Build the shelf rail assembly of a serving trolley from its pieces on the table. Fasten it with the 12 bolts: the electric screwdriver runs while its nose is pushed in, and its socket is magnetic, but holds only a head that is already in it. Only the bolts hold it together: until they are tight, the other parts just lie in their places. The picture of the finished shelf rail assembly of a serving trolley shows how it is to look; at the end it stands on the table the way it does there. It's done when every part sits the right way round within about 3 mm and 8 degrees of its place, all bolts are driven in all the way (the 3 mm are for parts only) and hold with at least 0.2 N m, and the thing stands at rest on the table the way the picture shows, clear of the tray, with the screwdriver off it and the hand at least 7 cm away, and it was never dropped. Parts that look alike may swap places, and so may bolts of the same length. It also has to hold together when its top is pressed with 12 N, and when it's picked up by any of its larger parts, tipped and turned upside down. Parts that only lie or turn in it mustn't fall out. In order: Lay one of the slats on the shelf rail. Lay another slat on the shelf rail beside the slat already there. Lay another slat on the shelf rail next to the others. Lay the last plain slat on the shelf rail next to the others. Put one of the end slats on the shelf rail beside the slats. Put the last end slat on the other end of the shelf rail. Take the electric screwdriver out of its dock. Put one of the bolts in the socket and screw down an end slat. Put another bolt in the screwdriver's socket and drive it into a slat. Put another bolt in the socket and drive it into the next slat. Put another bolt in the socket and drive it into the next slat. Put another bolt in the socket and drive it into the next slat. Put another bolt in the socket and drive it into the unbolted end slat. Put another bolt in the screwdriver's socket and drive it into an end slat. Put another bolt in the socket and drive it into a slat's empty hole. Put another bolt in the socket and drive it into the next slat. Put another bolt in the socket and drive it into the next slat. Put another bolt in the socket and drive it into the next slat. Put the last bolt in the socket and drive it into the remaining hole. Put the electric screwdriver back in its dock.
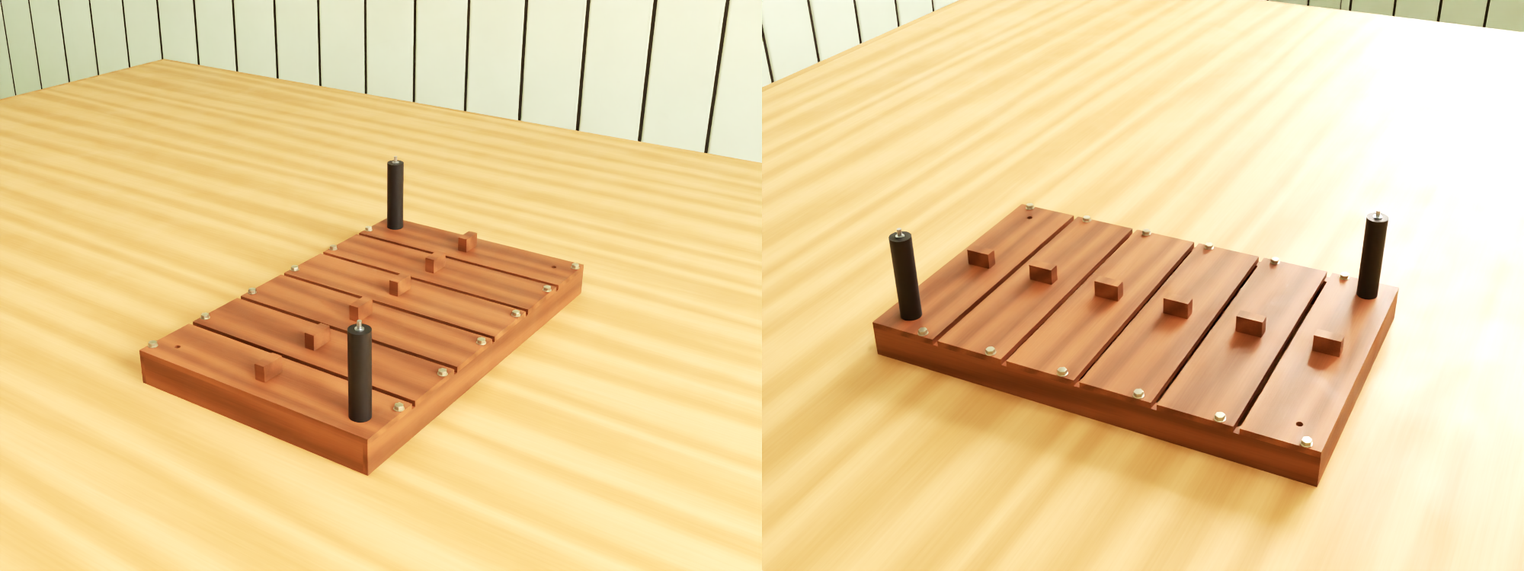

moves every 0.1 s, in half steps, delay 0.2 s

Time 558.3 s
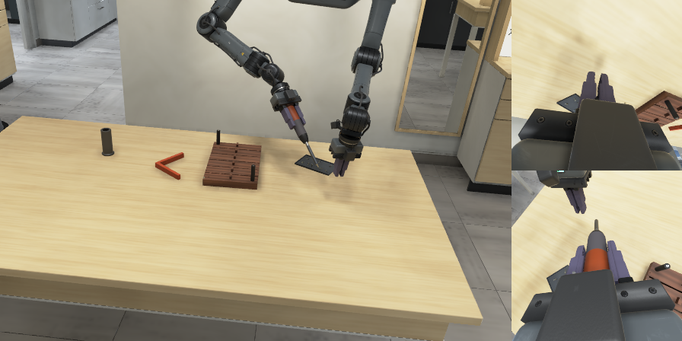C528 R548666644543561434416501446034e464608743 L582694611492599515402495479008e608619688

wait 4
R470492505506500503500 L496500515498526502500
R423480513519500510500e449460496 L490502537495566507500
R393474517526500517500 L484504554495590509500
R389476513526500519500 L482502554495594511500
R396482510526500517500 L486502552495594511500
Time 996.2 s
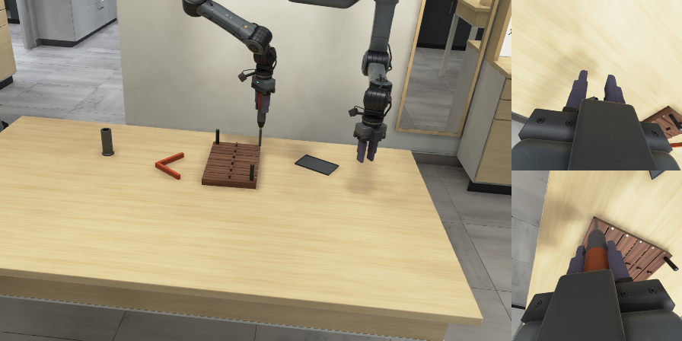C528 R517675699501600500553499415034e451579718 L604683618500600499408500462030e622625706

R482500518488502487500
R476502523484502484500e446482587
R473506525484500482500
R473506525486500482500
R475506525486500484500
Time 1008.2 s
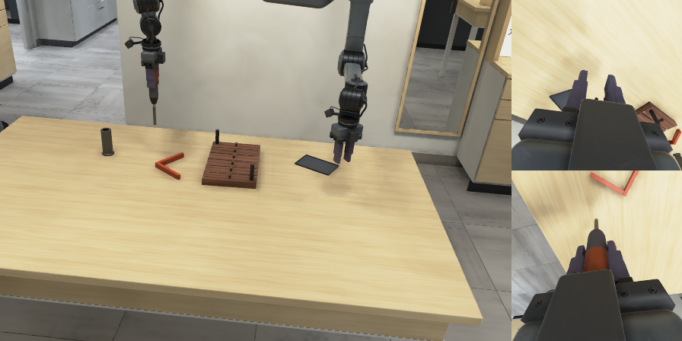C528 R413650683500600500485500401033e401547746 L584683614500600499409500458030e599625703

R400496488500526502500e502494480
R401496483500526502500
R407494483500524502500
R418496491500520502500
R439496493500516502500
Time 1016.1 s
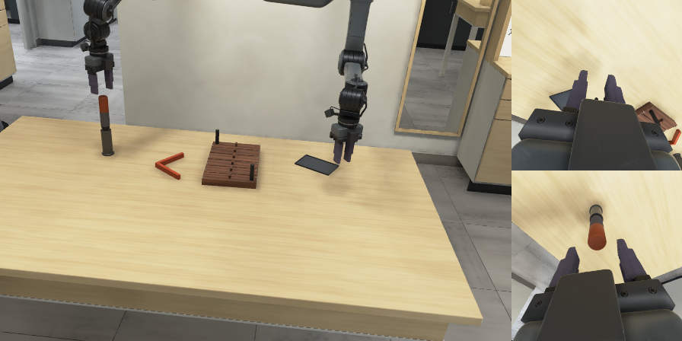C528 R370656679499600500450500413062e404551734 L584683614500600499409500458030e599625703

done
